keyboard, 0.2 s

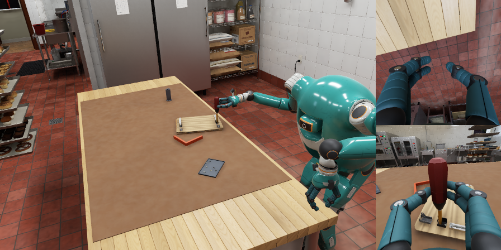R 139 765 1784, -95 10 -31, -31 0 95, 24, tips 0 -20 144, 12 21 146, -12 21 146. L 432 776 831, 0 100 0, 100 0 6, 29, tips 0 24 145, 12 -22 146, -12 -23 146. Base. Camera 1669, -3 45 89, 100 7 0

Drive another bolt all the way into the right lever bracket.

R> d1 r4 w1 q1 x15 thumb 0 -3 3 index 0 2 1 middle 0 1 0
